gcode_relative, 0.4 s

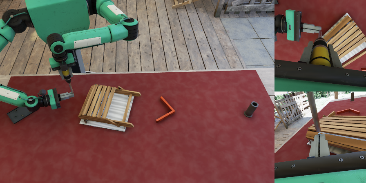R 507 -89 115, 3 99 -10, 100 -3 -1, 2. L 507 -81 270, -1 0 -100, 3 100 0, 34. Base. Camera 1401 -94 1136, -58 27 -77, 41 91 1

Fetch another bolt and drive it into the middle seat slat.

T1 G91 G1 X0.0 Y0.0 Z0.0 A0.0 B0.0 C0.0 S0.0
T2 G91 G1 X0.0 Y-0.2 Z-7.6 A0.0 B0.0 C0.0 S0.3
